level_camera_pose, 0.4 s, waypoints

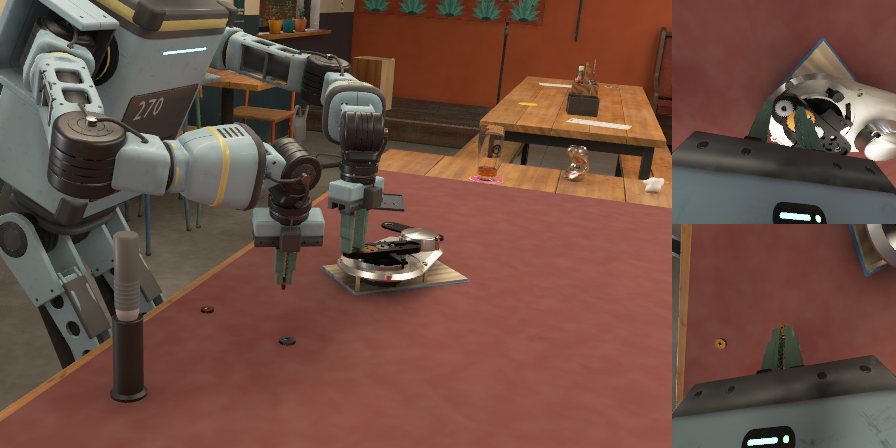R -58 470 1245, -4 97 26, 98 -1 19, 5. L 59 448 1372, 0 100 0, 58 0 82, 31. Base. Camera 532, 2 29 96, 100 -6 0
R485618561496597526598499519005 L515612593500600500558500582031 B500500500

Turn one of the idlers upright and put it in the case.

R489610569505586550598507479000 L515612593499600500558501582031
